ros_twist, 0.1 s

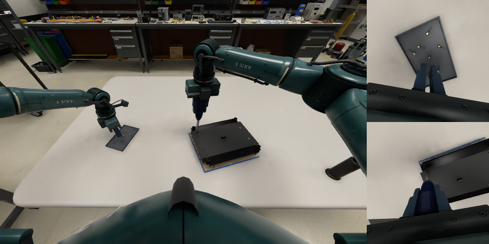R 512 -64 954, 0 1 -100, 17 -99 -1, 29. L 517 316 799, 0 0 -100, -80 -60 0, 9. Base. Head 0 45. Camera 110 0 1285, 71 0 -71, 0 -100 0

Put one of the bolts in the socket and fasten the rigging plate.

right_twist: {linear: {x: 0.001, y: 0.000, z: -0.004}, angular: {x: 0.00, y: 0.00, z: 0.00}}
right_gripper: {position: 0.000}
left_twist: {linear: {x: 0.000, y: 0.000, z: 0.000}, angular: {x: 0.00, y: 0.00, z: 0.00}}
left_gripper: {position: 0.010}
cmd_vel: {linear: {x: 0.000, y: 0.000}, angular: {z: 0.00}}
head: {pan: 0.00, tilt: 0.00}
